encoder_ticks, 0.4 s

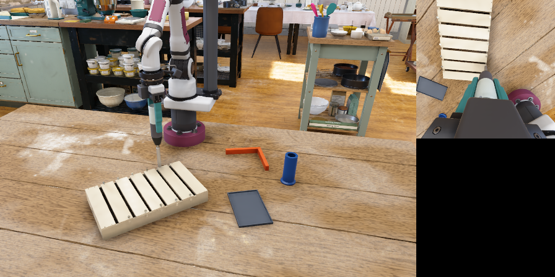R joints -1 5 124 -16 59 32, 292 5 951, 0 0 -100, -72 -69 0, 35. Camera 1113 360 1376, -86 -20 -47, -23 97 0
2035,2102,3461,1863,2723,2408,35

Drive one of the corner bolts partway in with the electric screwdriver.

2038,2104,3459,1863,2724,2404,1
